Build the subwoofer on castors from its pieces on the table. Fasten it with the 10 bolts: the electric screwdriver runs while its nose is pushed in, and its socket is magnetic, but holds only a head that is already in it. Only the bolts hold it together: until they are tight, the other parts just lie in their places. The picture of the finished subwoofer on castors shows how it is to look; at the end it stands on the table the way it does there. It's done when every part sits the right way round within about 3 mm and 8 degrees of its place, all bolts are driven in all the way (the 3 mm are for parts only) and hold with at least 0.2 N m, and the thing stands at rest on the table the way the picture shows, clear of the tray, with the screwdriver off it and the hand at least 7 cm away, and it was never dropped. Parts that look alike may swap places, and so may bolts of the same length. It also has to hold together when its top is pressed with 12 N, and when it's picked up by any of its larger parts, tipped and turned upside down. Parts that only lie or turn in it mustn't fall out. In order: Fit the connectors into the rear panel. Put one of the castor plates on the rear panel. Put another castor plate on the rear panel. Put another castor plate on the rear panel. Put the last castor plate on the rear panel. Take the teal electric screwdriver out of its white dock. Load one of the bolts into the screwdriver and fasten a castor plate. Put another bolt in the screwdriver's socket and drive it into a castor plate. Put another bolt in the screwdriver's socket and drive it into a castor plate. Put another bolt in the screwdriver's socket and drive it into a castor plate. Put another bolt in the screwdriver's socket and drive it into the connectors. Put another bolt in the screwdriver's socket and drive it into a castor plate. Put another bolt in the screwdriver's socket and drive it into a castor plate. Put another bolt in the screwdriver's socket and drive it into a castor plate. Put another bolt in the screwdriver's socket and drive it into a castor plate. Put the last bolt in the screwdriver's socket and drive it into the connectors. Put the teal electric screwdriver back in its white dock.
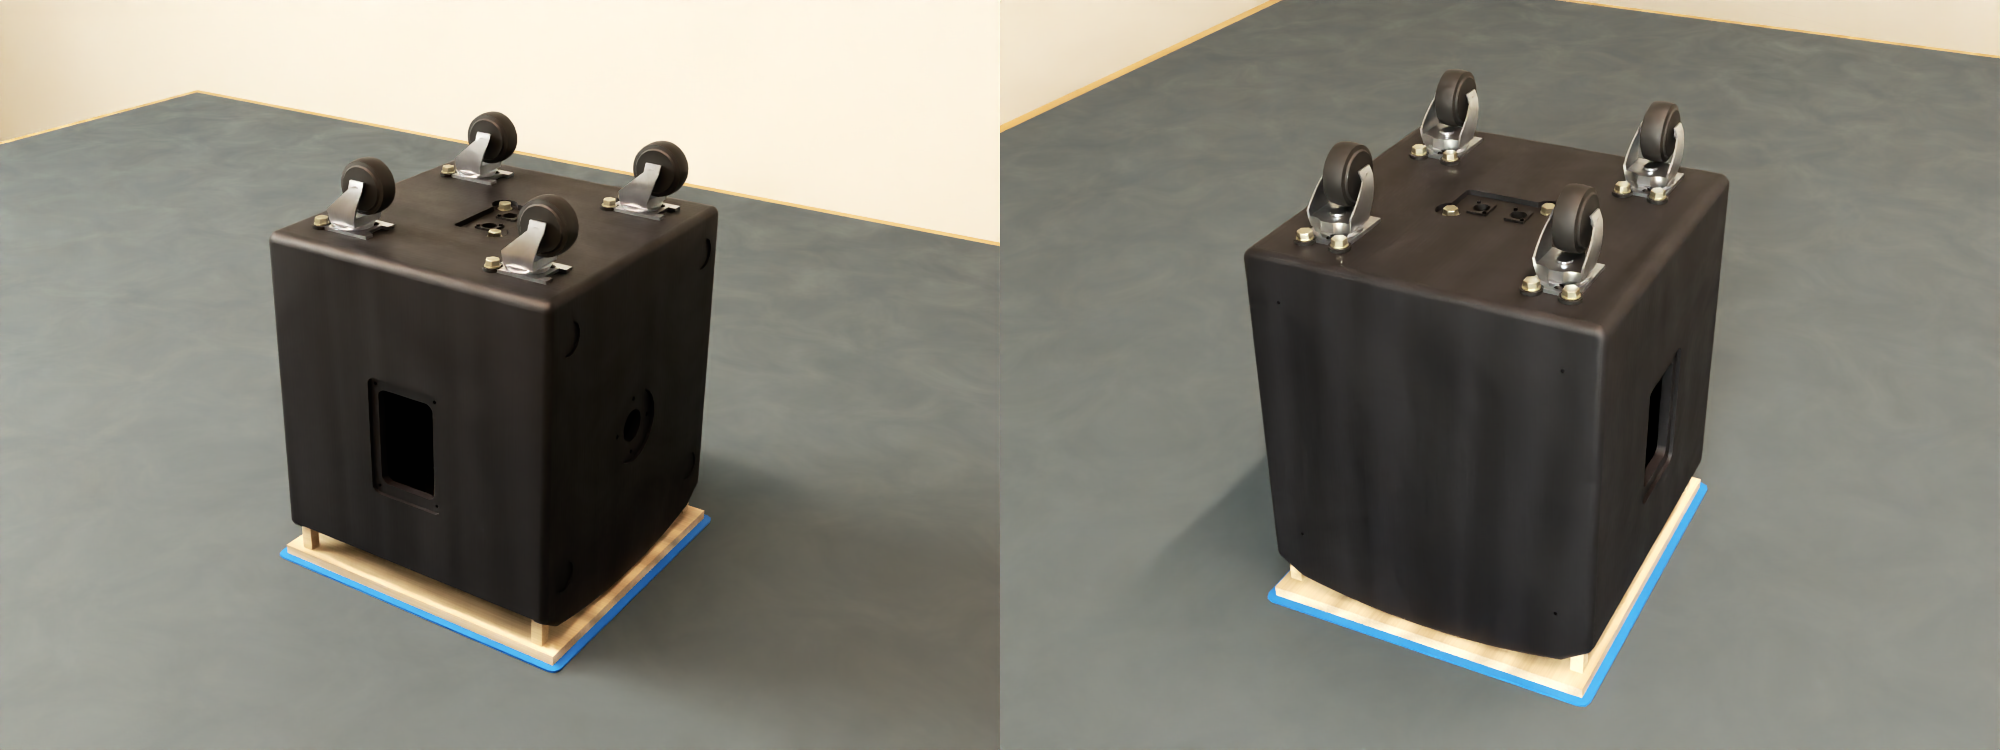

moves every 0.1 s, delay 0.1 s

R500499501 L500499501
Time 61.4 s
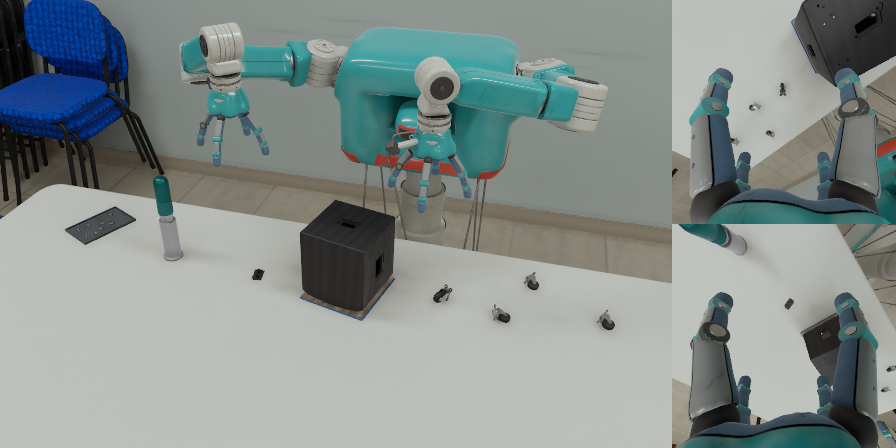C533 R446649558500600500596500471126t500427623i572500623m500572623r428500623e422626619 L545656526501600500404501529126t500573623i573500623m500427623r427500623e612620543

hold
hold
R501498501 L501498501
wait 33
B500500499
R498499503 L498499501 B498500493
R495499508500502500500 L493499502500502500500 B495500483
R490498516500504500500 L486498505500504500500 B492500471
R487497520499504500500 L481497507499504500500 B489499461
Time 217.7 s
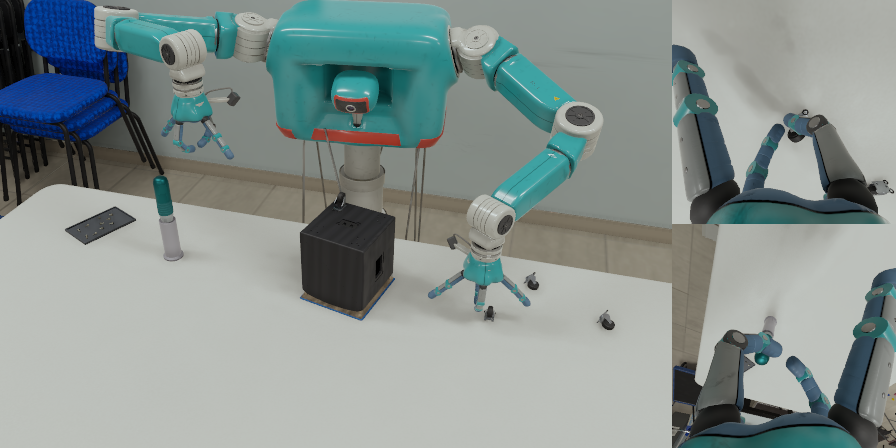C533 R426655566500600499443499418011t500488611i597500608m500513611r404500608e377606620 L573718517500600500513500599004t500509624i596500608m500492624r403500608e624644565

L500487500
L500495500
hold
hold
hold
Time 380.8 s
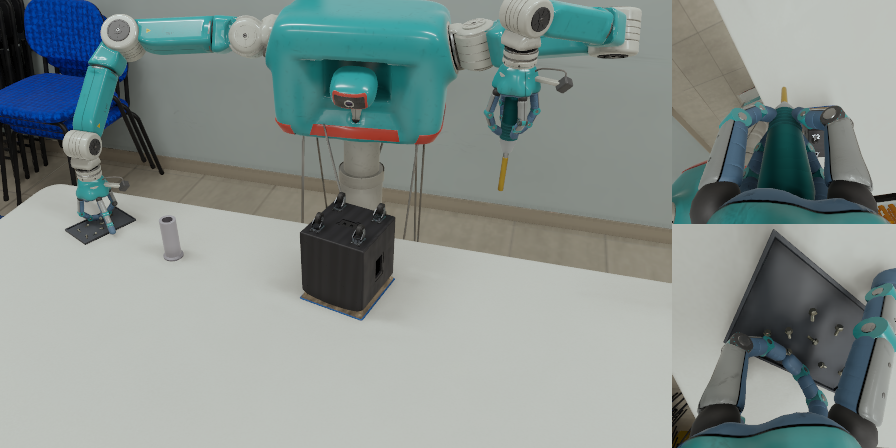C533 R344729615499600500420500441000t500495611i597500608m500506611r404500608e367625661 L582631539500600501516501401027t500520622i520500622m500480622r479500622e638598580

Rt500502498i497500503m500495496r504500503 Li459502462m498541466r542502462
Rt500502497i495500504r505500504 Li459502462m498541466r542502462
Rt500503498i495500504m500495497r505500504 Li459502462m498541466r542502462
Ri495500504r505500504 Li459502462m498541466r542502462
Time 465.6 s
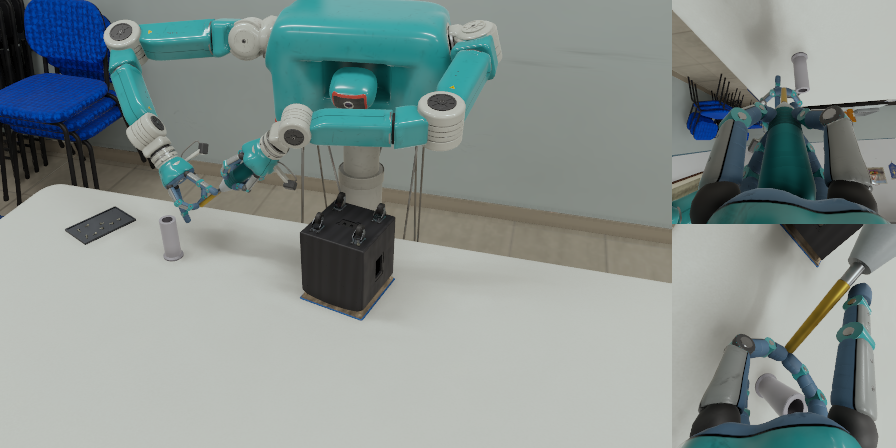C533 R419700580557571458441500419000t500495611i584500618m500506611r425500622e367630664 L444675571432569525516547413027t500520622i520500622m500480622r479500622e552636558

Lt499469478i460506467m497537471r541506464
Lt499469478i460506467m497537471r542506464
Lt499469478i460506467m497537471r542506464
Lt499469478i460506467m497537471r541506465
Lt499469478i460506467m497537471r541506465
Lt499469478i460506467m497537471r541506465
Lt499469478i460506467m497537471r542506464
R500499501 Lt499469478i460506467m497537471r542506464
R499500502 Lt499469478i460506467m497537471r541506465
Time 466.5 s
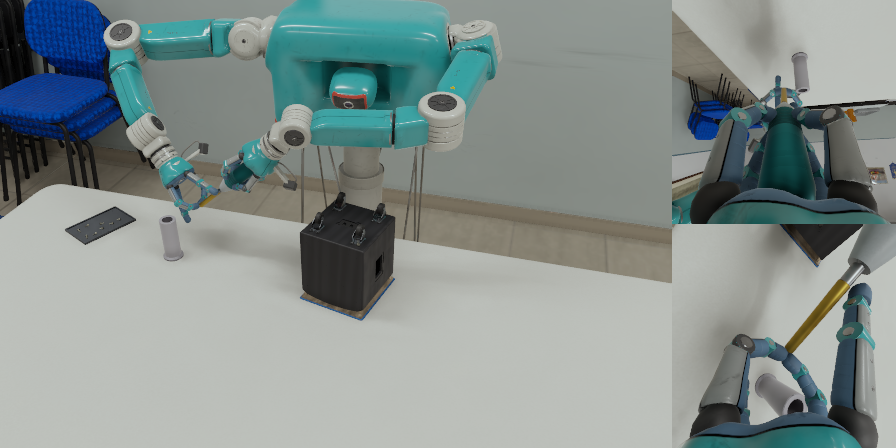C533 R419700580557571458441500419000t500495611i584500618m500506611r425500622e367630664 L444675571432569525516547413027t500520622i520500622m500480622r479500622e552636558

R497502503 Lt499469478i460506467m497537471r541506465
R496502503 L500497501i460506466m497538471r542506464
R496503503 Li460506467m497537471r542506464
R496503502 Lt499469478i460506466m497537471r541506464
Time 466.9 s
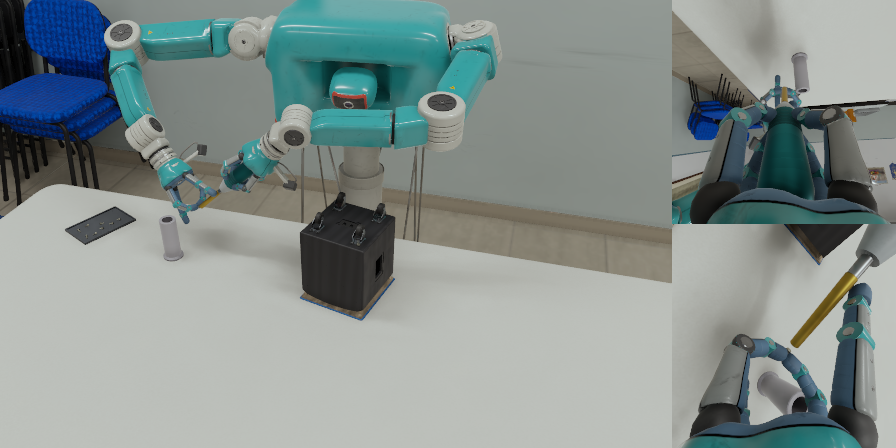C533 R418702581557571458441500419000t500495611i584500618m500506611r425500622e367630664 L444675571432569525516547413027t500520622i520500622m500480622r479500622e552636558

R498501502 Li460506467m497537471r541506465
R500499501 Lt499469478i460506466m497537471r541506464
Lt499469478i460506466m497537471r542506464
Lt499469478i460506466m497537471r542506464
Lt499469478i460506466m497537471r541506464
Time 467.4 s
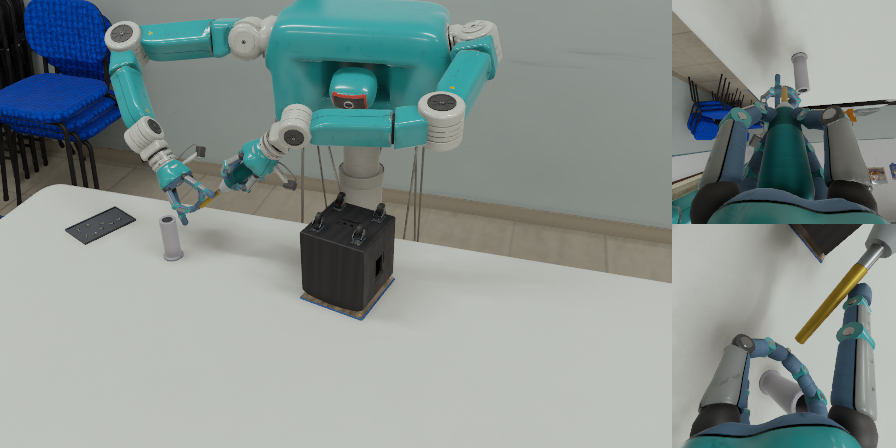C533 R417702582557571458441500419000t500495611i584500618m500506611r425500622e367631665 L444675571432569525516547413027t500520622i520500622m500480622r479500622e552636558

Rt500508493 Li460506467m497537471r541506465
Lt499469478i460506466m497537471r541506464
Lt499469478i460506466m497537471r542506464
Lt499469478i460506466m497537471r542506464
Lt499469478i460506466m497537471r541506464
Li460506467m497537471r541506465
Lt499469478i460506466m497537471r541506464
Lt499469478i460506466m497537471r542506464
Lt499469478i460506466m497537471r542506464
Lt499469478i460506466m497537471r541506464
Li460506467m497537471r541506465
Lt499469478i460506466m497537471r541506464
Lt499469478i460506466m497537471r542506464
Rm500488491 L500497502498502501500t499469478i460506466m497537471r542506464
L499496503495505502500t499469478i460506466m497537471r541506464
L498496503492508503500t499469478i460506466m497537471r541506465
L498495503489511505500t499469478i460506466m497537471r541506464
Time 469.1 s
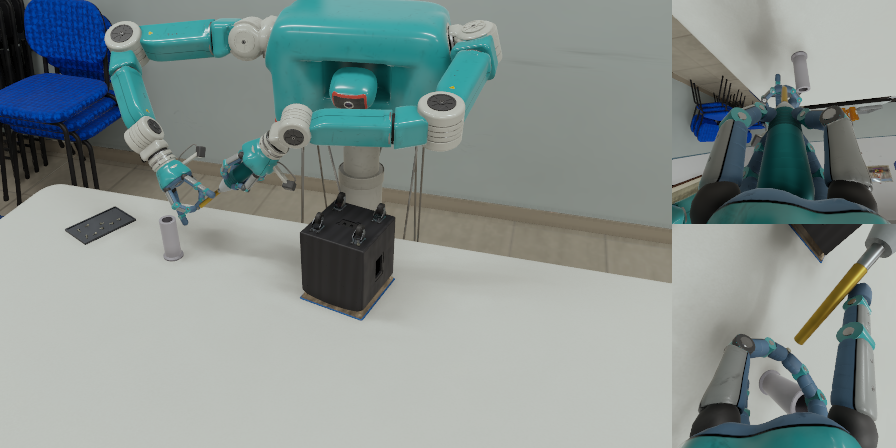C533 R417702581557571458441500419000t500495611i584500618m500506611r425500622e367631665 L443675572432569525511543410027t500520622i520500622m500480622r479500622e552635558

L498494504489511505500t499469478i460506466m497537471r542506464
L499495504491509504500t499469478i460506466m497537471r542506464
L500496502494506503500t499469478i460506466m497537471r541506464
L500497501t499469478i460506467m497537471r541506465
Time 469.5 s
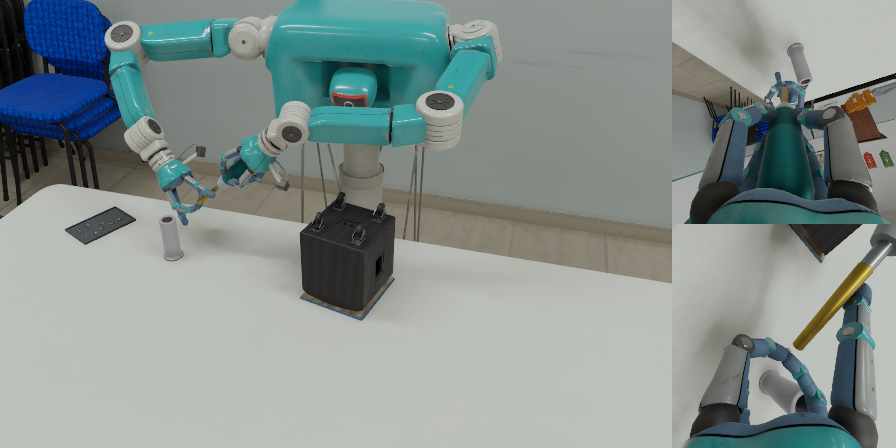C533 R417702582557571458441500419000t500495611i584500618m500506611r425500622e367631665 L442674573432569525495530405027t500520622i520500622m500480622r479500622e551635558

Lt499469478i460506466m497537471r541506464
Lt499469478i460506466m497537471r542506464
Lt499469478i460506466m497537471r542506464
Lt499469478i460506466m497537471r541506464
Lt499469478i460506466m497537471r541506465
Lt499469478i460506466m497537471r541506464
Lt499469478i460506466m497537471r542506464
Lt499469478i460506466m497537471r542506464
Lt499469478i460506466m497537471r541506464
Lt499469478i460506466m497537471r541506465
Lt499469478i460506466m497537471r541506464
Lt499469478i460506466m497537471r542506464
Lt499469478i460506466m497537471r542506464
Lt499469478i460506466m497537471r541506464
Lt499469478i460506466m497537471r541506465
Lt499469478i460506466m497537471r541506464
Lt499469478i460506466m497537471r542506464
Lt499469478i460506466m497537471r542506464
Lt499469478i460506466m497537471r541506465
Lt499469478i460506466m497537471r541506465
Lt499469478i460506466m497537471r542506464
Lt499469478i460506466m497537471r542506464
Lt499469478i460506466m497537471r541506464
Rm500489491 Lt499469478i460506466m497537471r541506465
Lt499469478i460506466m497537471r541506465
Lt499469478i460506466m497537471r542506464
L501500500t499469478i460506466m497537471r542506464
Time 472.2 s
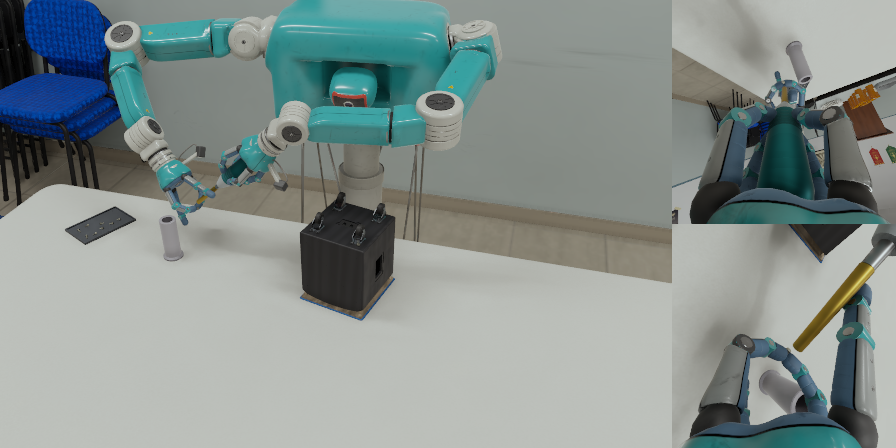C533 R417702582557571458441500419000t500495611i584500618m500506611r425500622e367631665 L442674573431568525494529404027t500520622i520500622m500480622r479500622e551635558

L502504499t499469478i460506466m497537471r541506464
L502506499t499469478i460506466m497537471r541506465
L501506500499500500500t499469478i460506466m497537471r541506465
L500504501t499469478i460506466m497537471r542506464
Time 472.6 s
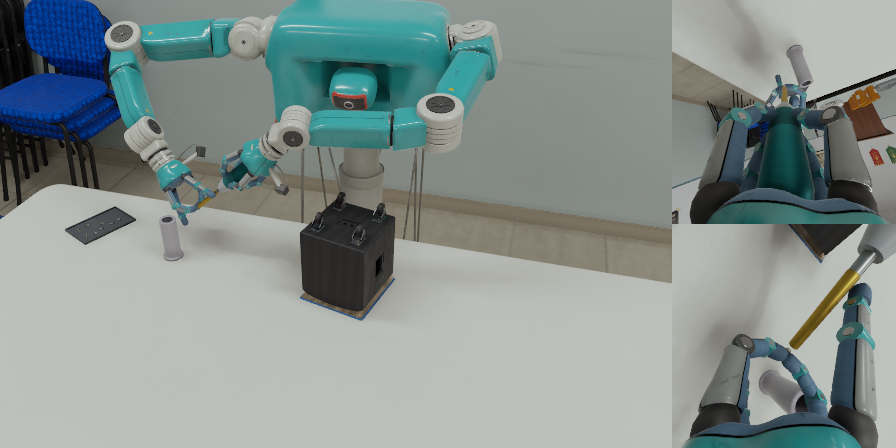C533 R417702581557571458441500419000t500495611i584500618m500506611r425500622e367631665 L443677572432569525494528404027t500520622i520500622m500480622r479500622e552637559

R500498501 L499502501t499469478i460506466m497537471r542506464
Lt499469478i460506466m497537471r541506464
Lt499469478i460506466m497537471r541506465
Lt499469478i460506466m497537471r541506465
Lt499469478i460506466m497537471r542506464
Lt499469478i460506466m497537471r542506464
Lt499469478i460506466m497537471r541506465
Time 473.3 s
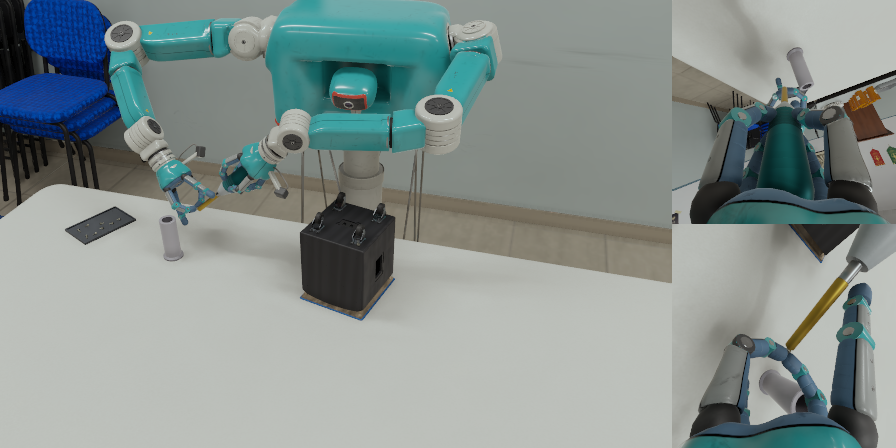C533 R417702582557571458441500419000t500495611i584500618m500506611r425500622e367631665 L442678572432569524494528404027t500520622i520500622m500480622r479500622e551638559

Lt499469478i460506466m497537471r541506465
Lt499469478i460506466m497537471r542506464
Lt499469478i460506466m497537471r542506464
L500498501t499469478i460506466m497537471r541506465
Lt499469478i460506466m497537471r541506465
Lt499469478i460506466m497537471r541506465
L500498501502499500500t499469478i460506466m497537471r542506464
L500498501506494498500t499469478i460506466m497537471r542506464
L500498502511490496500i460506466m497537471r541506465
L500498501513488495500t499469478i460506466m497537471r541506465
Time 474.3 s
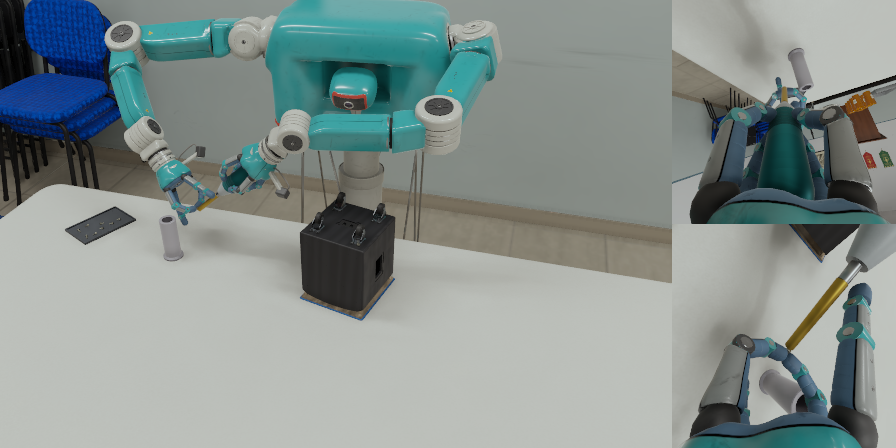C533 R417702582557571458441500419000t500495611i584500618m500506611r425500622e367631665 L442678572432568525502536407027t500520622i520500622m500480622r479500622e551638559

L500498501514487495500i460506466m497537471r541506465
L500498501513487495500i460506466m497537471r542506464
L500498501513487495500i460506466m497537471r542506464
L500498501513487495500i460506466m497537471r541506465
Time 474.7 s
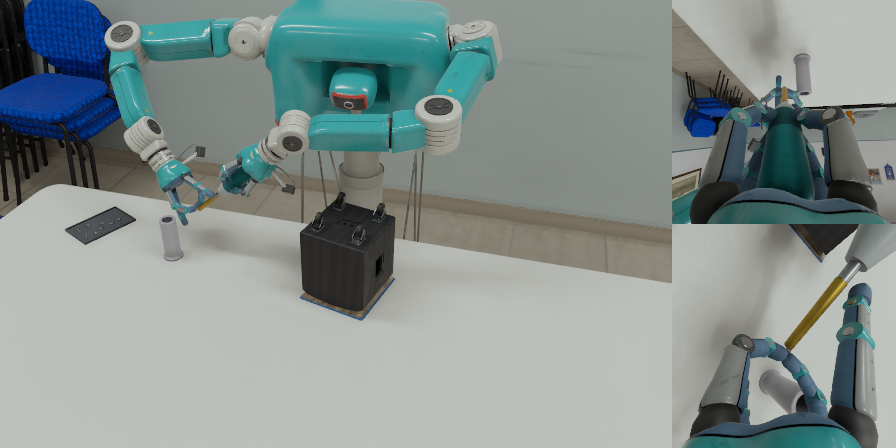C533 R417702582557571458441500419000t500495611i584500618m500506611r425500622e367631665 L442678572432568526523553419027t500520622i520500622m500480622r479500622e551638559

L500498501513487495500i460506466m497537471r541506465
L500497501514487495500i460506466m497537471r541506465
L500498501514487495500i460506466m497537471r542506464
L500498501513487495500i460506466m497537471r542506464
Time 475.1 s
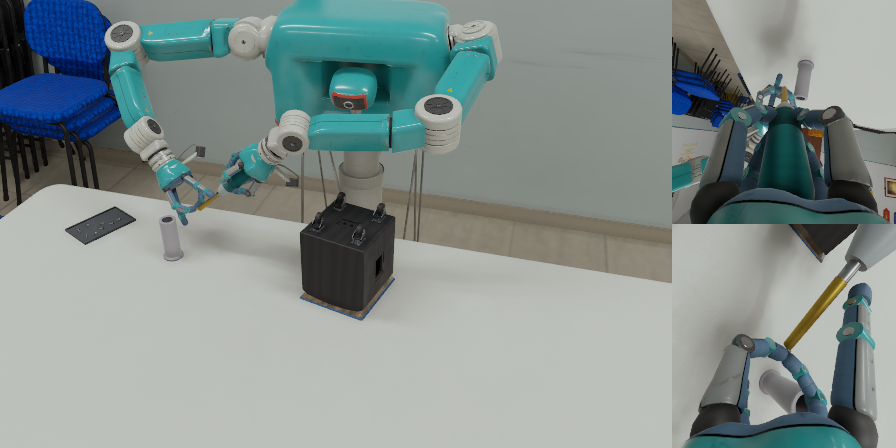C533 R417702582557571458441500419000t500495611i584500618m500506611r425500622e367631665 L442678572432568526542566438027t500520622i520500622m500480622r479500622e551638559

L500498501513487495500t499470479i460506466m497537471r541506465
L500498500513487495500i460506466m497537471r541506465
L500498500513487496500t499469478i460506466m497537471r541506465
L500498500513487496500t499469478i460506466m497537471r541506465
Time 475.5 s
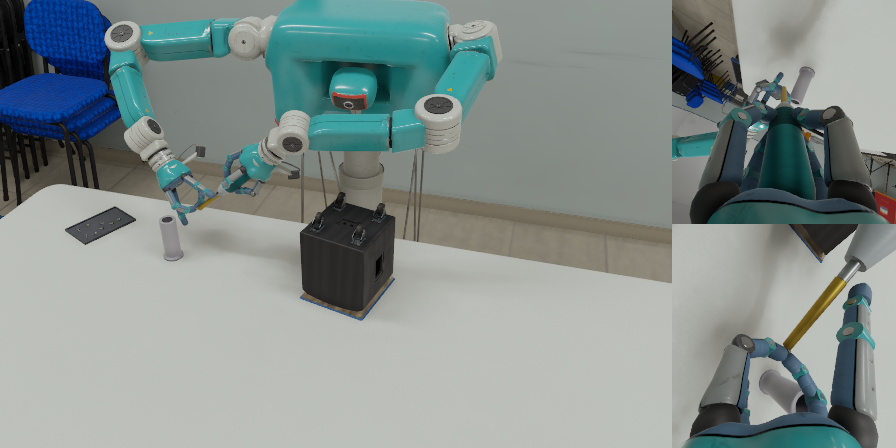C533 R417702582557571458441500419000t500495611i584500618m500506611r425500622e367631665 L442678572431568526557573462027t500520622i520500622m500480622r479500622e551637559

L501498501512489496500t499469478i460506466m497537471r541506465
L500498501507493497500i460506466m497537471r541506465
Li460506466m497537471r541506465
Li460506466m497537471r541506465
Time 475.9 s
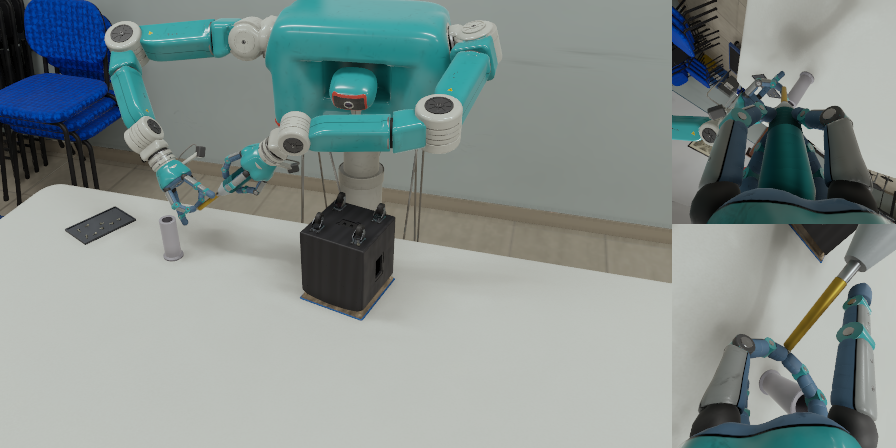C533 R417702582557571458441500419000t500495611i584500618m500506611r425500622e367631665 L442678572431568526564574477027t500520622i520500622m500480622r479500622e551637559

Li460506466m497537471r541506465
Li460506466m497537471r541506465e499491498
Re499497498 Li460506466m497537471r541506465
Li460506466m497537471r541506465e500496499
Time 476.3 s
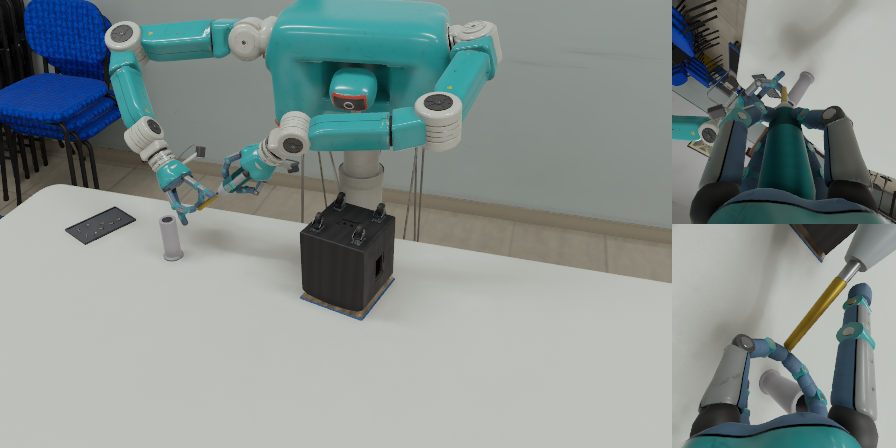C533 R417703582557571458441500419000t500495611i584500618m500506611r425500622e367631664 L442679572431568526564574477027t500520622i520500622m500480622r479500622e551635558

Li460506466m497537471r541506465
L500496501495505502500i460506466m497537471r541506465
L500500502490510504500i460506466m497537471r541506465
L499498501487512505500t499469478i460506466m497537471r541506465
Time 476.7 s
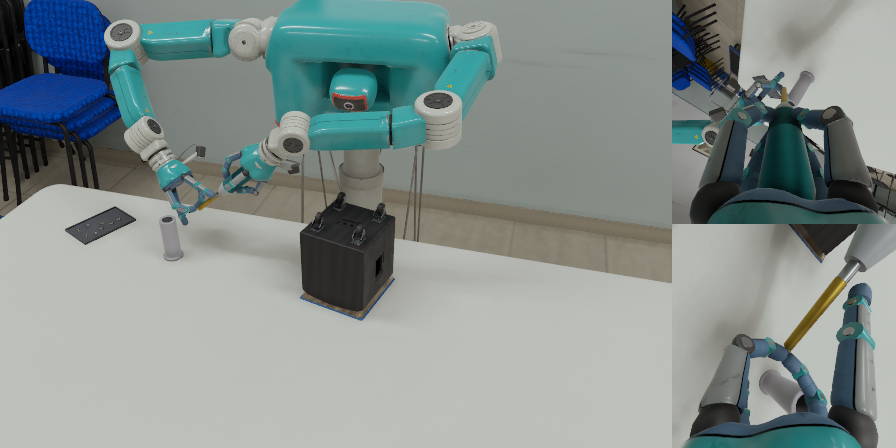C533 R417702582557571458441500419000t500495611i584500618m500506611r425500622e367630664 L442678572431568527559573467027t500520622i520500622m500480622r479500622e551635558

L500498501486513505500i460506466m497537471r541506465
L501497501486513505500i460506466m497537471r541506465
L500498501487513505500i460506466m497537471r541506465
L500498500487513505500i460506466m497537471r541506465
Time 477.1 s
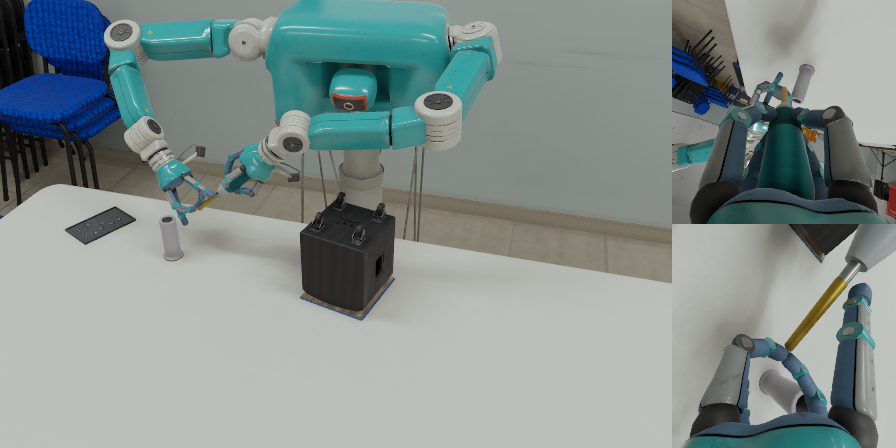C533 R417702582557571458441500419000t500495611i584500618m500506611r425500622e367630664 L442678572431568526545568442027t500520622i520500622m500480622r479500622e551636558

L500498501487513505500i460506466m497537471r541506465
L499498501486513505500i460506466m497537471r541506465
L499498502486513505500i460506466m497537471r541506465
L500498502487513505500i460506466m497537471r541506465
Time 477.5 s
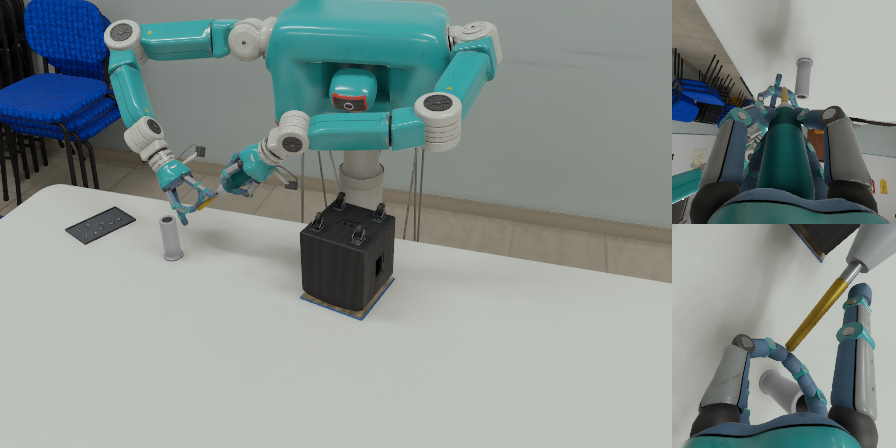C533 R417702582557571458441500419000t500495611i584500618m500506611r425500622e367630664 L442678572432568526527557422027t500520622i520500622m500480622r479500622e551636559

L501498502487513505500i460506466m497537471r541506465
L500498501486513505500i460506466m497537471r541506465
L500498501486513505500i460506466m497537471r541506465
L500498501487513505500i460506466m497537471r541506465
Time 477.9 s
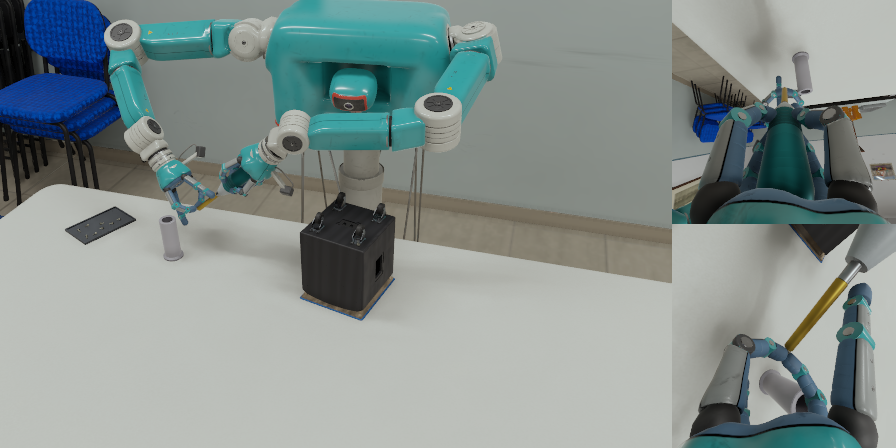C533 R417702582557571458441500419000t500495611i584500618m500506611r425500622e367630664 L442678572432568525507540409027t500520622i520500622m500480622r479500622e551636559

L500498501487512505500i460506466m497537471r541506465
L500498501491508503500i460506466m497537471r541506465
Li460506466m497537471r541506465
L500498501500501500500i460506466m497537471r541506465
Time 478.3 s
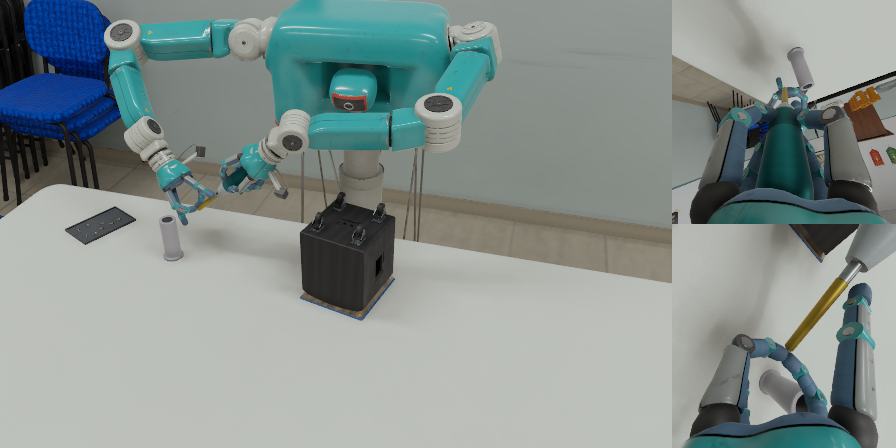C533 R417702582557571458441500419000t500495611i584500618m500506611r425500622e367630664 L442678572432569525494528404027t500520622i520500622m500480622r479500622e551637559

Li460506466m497537471r541506465
Li460506466m497537471r541506465
Li460506466m497537471r541506465e499495500
Li460506466m497537471r541506465
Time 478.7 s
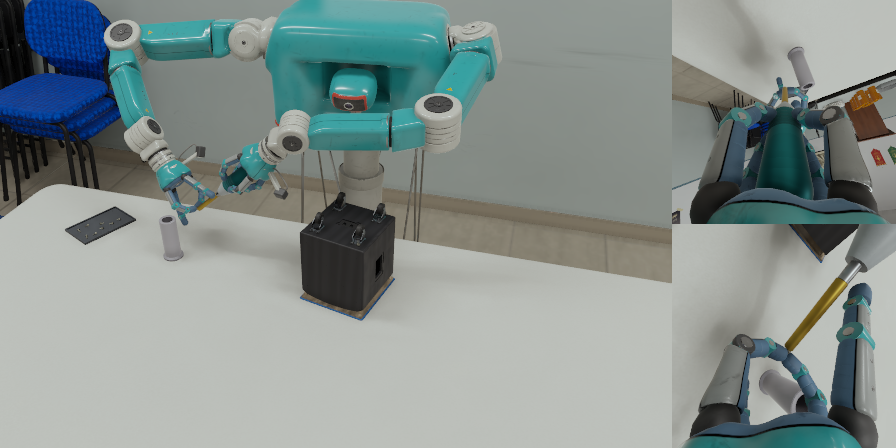C533 R417702582557571458441500419000t500495611i584500618m500506611r425500622e367630664 L442678572432569526493529404027t500520622i520500622m500480622r479500622e551636559

Li460506466m497537471r541506465
L500499501i460506466m497537471r541506465
Li460506466m497537471r541506465
Li460506466m497537471r541506465
R500499501 Li460506466m497537471r541506465
R499500501 Li460506466m497537471r541506465
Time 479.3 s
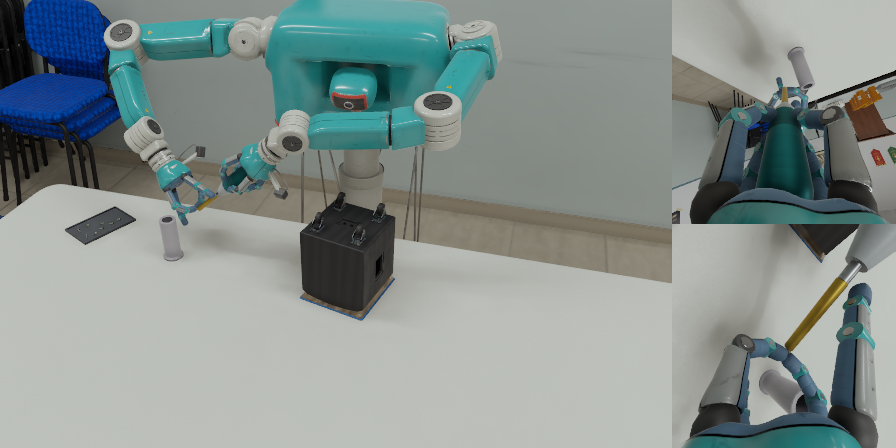C533 R417702582557571458441500419000t500495611i584500618m500506611r425500622e367630664 L442678572432568526493529404027t500520622i520500622m500480622r479500622e551636559

R498501501 Li460506466m497537471r542506465
R496502502 Li460506466m497537471r542506464
R496503503 Li460506466m497537471r542506465
R496503502 Li460506466m497537471r541506465
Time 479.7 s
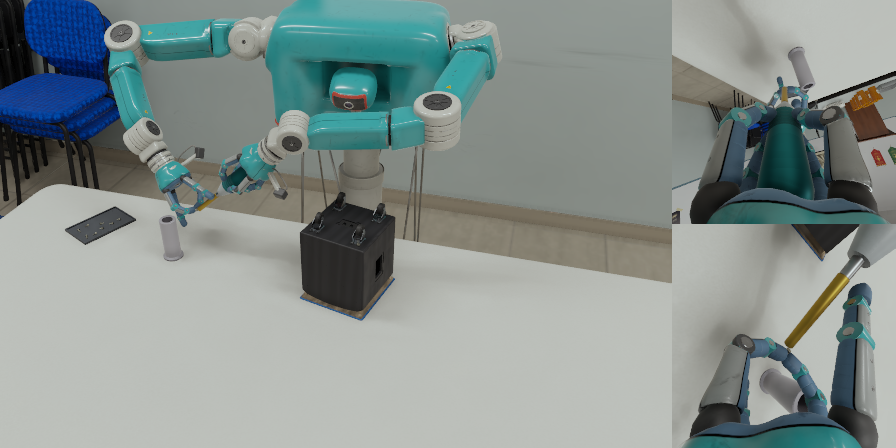C533 R416704582557571458441500419000t500495611i584500618m500506611r425500622e367631665 L442679572432569526493529405027t500520622i520500622m500480622r479500622e551636559

R497502502 Li460506466m497537471r541506465
Li460506466m497537471r542506465
Li460506466m497537471r542506465
Li460506466m497537471r542506465
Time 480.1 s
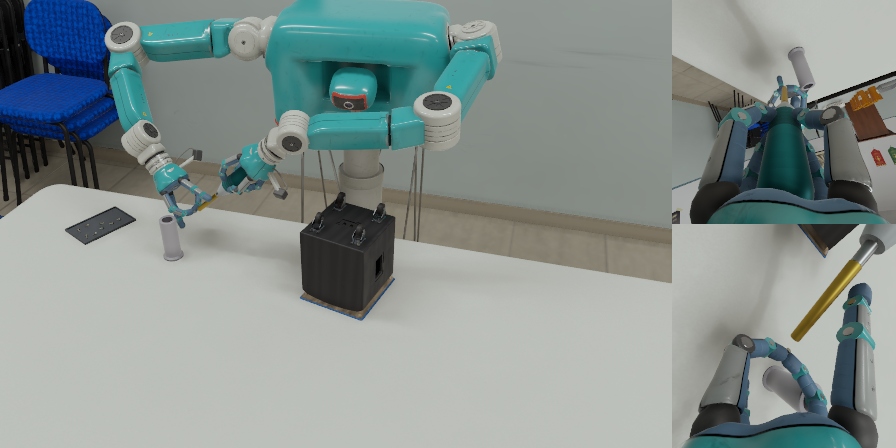C533 R415705582557571458441500419000t500495611i584500618m500506611r425500622e367631665 L442679572432569526493529405027t500520622i520500622m500480622r479500622e551636559

Li460506466m497537471r541506465
Li460506466m497537471r541506465
Li460506466m497537471r542506465
Li460506466m497537471r542506465
Li460506466m497537471r542506465
Li460506466m497537471r541506465
Li460506466m497537471r541506465
Li460506466m497537471r542506465
Li460506466m497537471r542506465
Li460506466m497537471r542506465
Li460506466m497537471r541506465
Li460506466m497537471r541506465
Li460506466m497537471r542506465
Li460506466m497537471r542506465
L500497501i460506466m497537471r542506465
L497495502i460506466m497537471r541506465
L495493503i460506466m497537471r541506465
L495492503i460506466m497537471r542506465
L496492503499500501500i460506466m497537471r542506465
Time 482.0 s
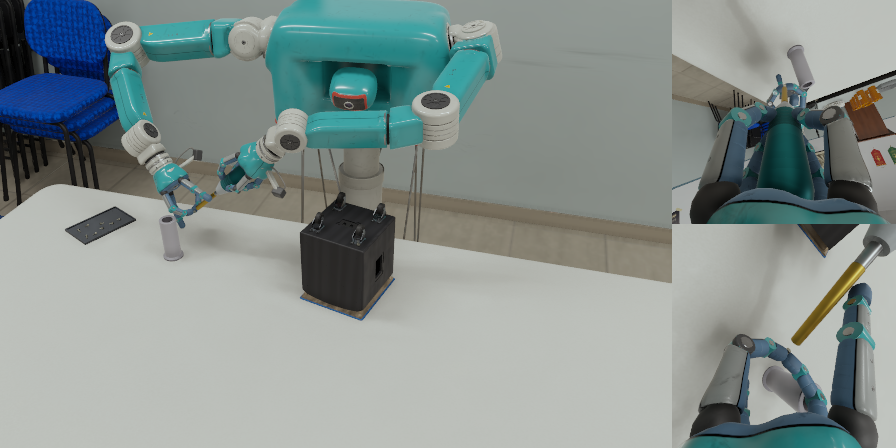C533 R415705582557571458441500419000t500495611i584500618m500506611r425500622e367631665 L441677573432569526493529405027t500520622i520500622m500480622r479500622e549635559

L498494502i460506466m497537471r542506465
Rm500489492 Li460506466m497537471r541506465
Li460506466m497537471r541506465
Li460506466m497537471r542506465
